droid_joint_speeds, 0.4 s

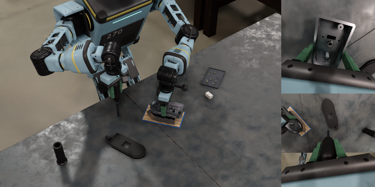R joints 126 52 -81 97 98 -105 34, 514 -299 1042, -1 0 -100, 22 -98 0, 35. L joints 100 -3 -78 61 68 -93 -82, 551 -57 829, 0 -1 -100, 59 -81 0, 82. Torso joints 397. Base. Camera 1573 -868 2164, -61 40 -69, 58 81 -4

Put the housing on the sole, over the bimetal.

[0.00, 0.00, 0.00, 0.00, 0.00, 0.00, 0.00, 1.00, -0.01, 0.01, -0.01, 0.01, -0.01, 0.01, 0.00, 0.35, 0.000, 0.000, 0.000, 0.000]
